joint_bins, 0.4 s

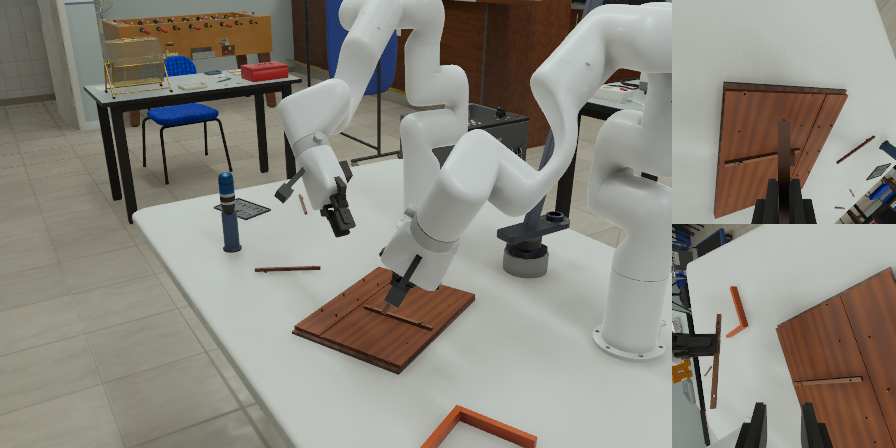R joints 82 -4 -59 132 58 46 -18, 461 -39 210, 0 71 -70, 0 -70 -71, 24. L joints 6 -4 -1 134 43 55 14, 470 182 179, -1 -57 -82, 59 -67 45, 7. Camera 1018 978 688, -44 -81 -39, -88 48 -3

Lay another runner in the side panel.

128 128 128 128 128 128 128 69 145 146 144 112 159 114 72 0
